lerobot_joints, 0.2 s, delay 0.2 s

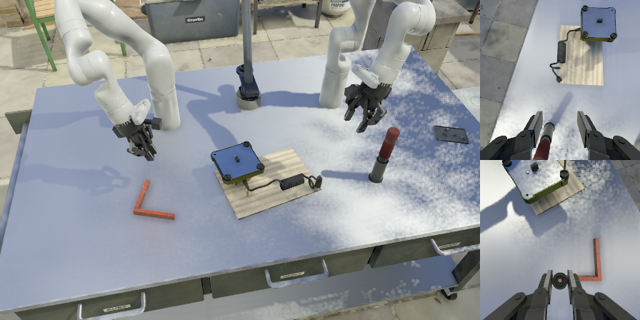R joints -84 37 -77 123 23 46 65, 364 -390 168, 12 32 -94, 94 -34 0, 22. L joints 2 12 -2 102 -18 61 80, 459 216 274, 8 -29 -95, -97 -25 0, 52. Camera 1248 -285 1064, -66 13 -74, 20 98 0
{"right_j1.pos": -83.7, "right_j2.pos": 37.1, "right_j3.pos": -77.2, "right_j4.pos": 122.8, "right_j5.pos": 22.9, "right_j6.pos": 46.5, "right_j7.pos": 65.3, "right_grip.pos": 26, "left_j1.pos": 1.6, "left_j2.pos": 12.2, "left_j3.pos": -2.3, "left_j4.pos": 102.0, "left_j5.pos": -18.3, "left_j6.pos": 61.3, "left_j7.pos": 79.7, "left_grip.pos": 61}

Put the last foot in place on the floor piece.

{"right_j1.pos": -69.7, "right_j2.pos": 36.3, "right_j3.pos": -80.2, "right_j4.pos": 124.4, "right_j5.pos": 22.1, "right_j6.pos": 46.5, "right_j7.pos": 64.6, "right_grip.pos": 19, "left_j1.pos": -8.6, "left_j2.pos": 13.9, "left_j3.pos": 1.8, "left_j4.pos": 99.3, "left_j5.pos": -17.8, "left_j6.pos": 66.6, "left_j7.pos": 92.7, "left_grip.pos": 66}
